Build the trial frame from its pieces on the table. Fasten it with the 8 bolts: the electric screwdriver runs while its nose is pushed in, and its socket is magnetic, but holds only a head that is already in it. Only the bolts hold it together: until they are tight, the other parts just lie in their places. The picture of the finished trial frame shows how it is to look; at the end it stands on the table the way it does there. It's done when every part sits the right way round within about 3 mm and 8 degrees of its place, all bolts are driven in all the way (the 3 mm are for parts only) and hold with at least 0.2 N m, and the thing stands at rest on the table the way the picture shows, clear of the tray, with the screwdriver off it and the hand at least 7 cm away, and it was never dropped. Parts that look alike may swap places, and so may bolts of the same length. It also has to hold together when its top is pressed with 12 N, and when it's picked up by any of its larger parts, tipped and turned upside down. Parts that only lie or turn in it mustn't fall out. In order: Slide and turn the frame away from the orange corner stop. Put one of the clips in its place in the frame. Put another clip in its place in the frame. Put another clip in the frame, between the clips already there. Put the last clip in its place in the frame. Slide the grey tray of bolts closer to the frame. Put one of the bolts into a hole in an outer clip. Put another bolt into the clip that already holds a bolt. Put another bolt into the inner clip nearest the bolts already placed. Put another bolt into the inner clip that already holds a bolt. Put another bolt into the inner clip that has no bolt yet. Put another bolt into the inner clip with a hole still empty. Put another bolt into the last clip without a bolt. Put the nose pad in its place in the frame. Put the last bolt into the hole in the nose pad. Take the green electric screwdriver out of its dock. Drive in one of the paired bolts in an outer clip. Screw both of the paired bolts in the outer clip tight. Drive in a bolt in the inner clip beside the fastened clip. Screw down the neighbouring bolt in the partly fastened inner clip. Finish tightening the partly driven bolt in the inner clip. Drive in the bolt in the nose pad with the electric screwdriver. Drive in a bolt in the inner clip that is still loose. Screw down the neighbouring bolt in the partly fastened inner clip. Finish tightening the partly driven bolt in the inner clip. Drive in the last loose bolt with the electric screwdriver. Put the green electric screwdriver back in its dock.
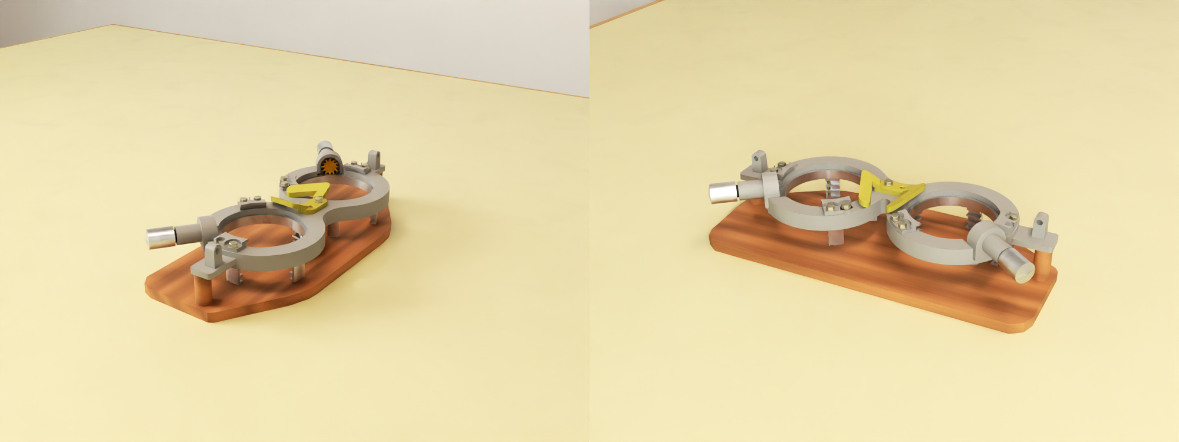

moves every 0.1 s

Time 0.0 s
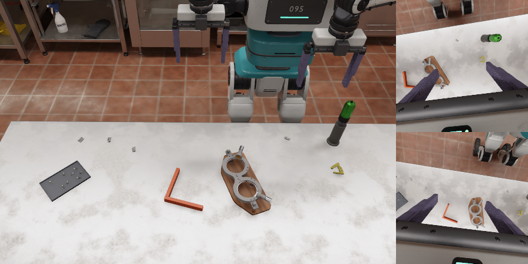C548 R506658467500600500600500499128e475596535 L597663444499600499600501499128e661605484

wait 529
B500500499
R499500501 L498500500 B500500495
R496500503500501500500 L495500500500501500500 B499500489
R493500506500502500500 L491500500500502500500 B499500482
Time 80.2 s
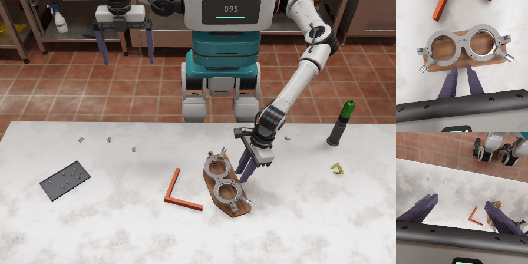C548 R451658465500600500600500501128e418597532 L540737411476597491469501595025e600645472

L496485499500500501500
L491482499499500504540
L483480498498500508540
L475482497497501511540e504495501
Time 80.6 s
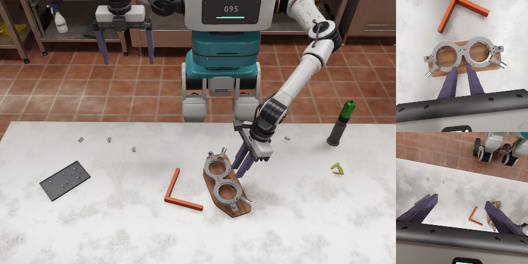C548 R451658465500600500600500501128e418597532 L534729411468594489469500595026e601641473

L470487495496501512540
L471493496496500512535
L478498498497500510500
L487500498498500506500
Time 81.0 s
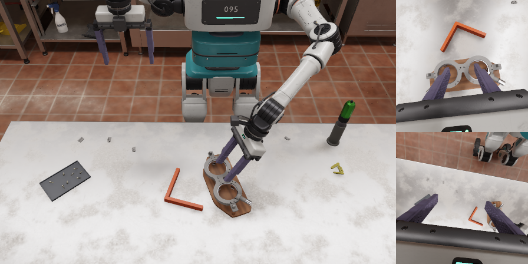C548 R451658465500600500600500501128e418597532 L524726409454587485470500595069e602643473

hold
hold
hold
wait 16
L500503500
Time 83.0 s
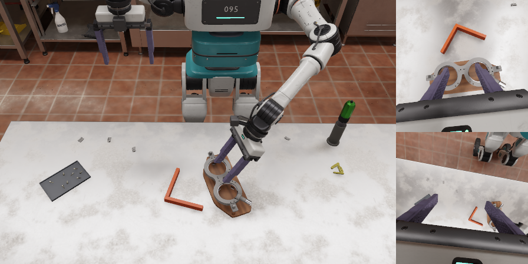C548 R451658465500600500600500501128e418597532 L523726409453587485470500595070e602644473

L500506500
L500510500
L500513500
L500515500
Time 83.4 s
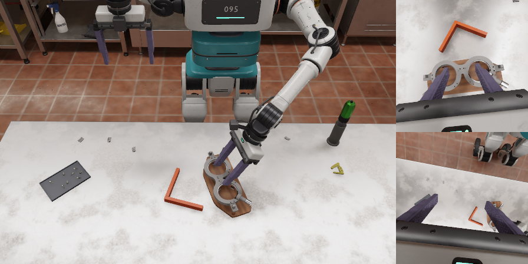C548 R451658465500600500600500501128e418597532 L523731409453587485470500595070e602646473

L500516499
L500514499
L499512500
L499507499
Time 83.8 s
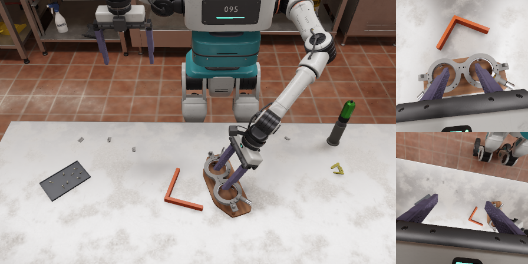C548 R451658465500600500600500501128e418597532 L523737409453587485470500595070e600651472

L500504499
L500502500
L500501500
hold
L500500500500500500460
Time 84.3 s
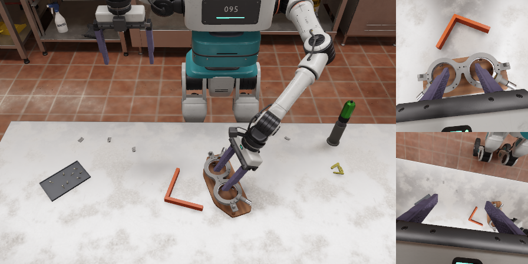C548 R451658465500600500600500501128e418597532 L523738409453587485470500595070e600652472

L500500500500500500460
L500500500500500500460
hold
hold
L500500500500500500476
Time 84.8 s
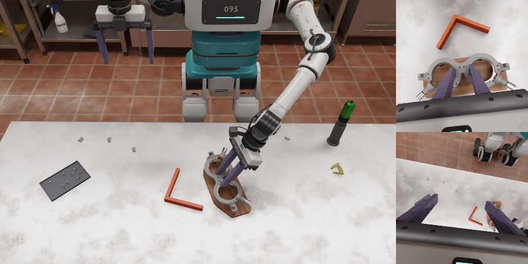C548 R451658465500600500600500501128e418597532 L523737409453587485470500595039e600651472

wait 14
L499501501500499500500
L500501502500497500500
L501500505500492499500
L501499509500486499500
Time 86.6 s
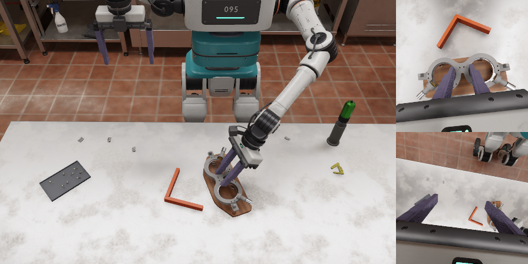C548 R451658465500600500600500501128e418597532 L523737409454587482465501594039e601649472

L503499515501479499500
L504499517501475499500
L503499515500478499500
L503499512500483500500
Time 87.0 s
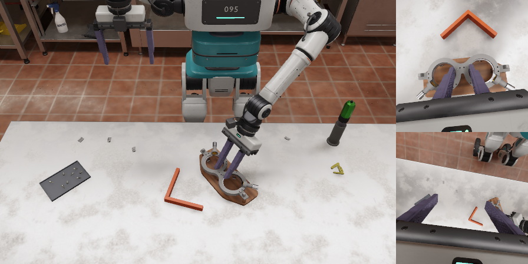C548 R451658465500600500600500501128e418597532 L524737416462587468437501577039e595631474

L504499511501484500500e475475507
L504500511501484499500e485485505
L502500512501484499500e489490504
L502500513501481500500e493494503
